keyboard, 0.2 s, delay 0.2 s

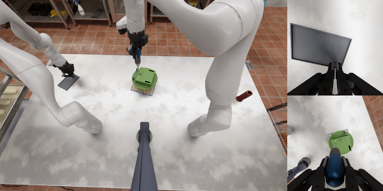R -34 465 481, -1 100 0, 54 1 84, 34. L -558 764 557, 3 100 -1, 24 0 97, 2. Camera 805, 0 90 44, 100 0 0

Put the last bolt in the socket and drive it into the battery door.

R> x34 L> d21 r6 s6 k4 q11 l4 x2
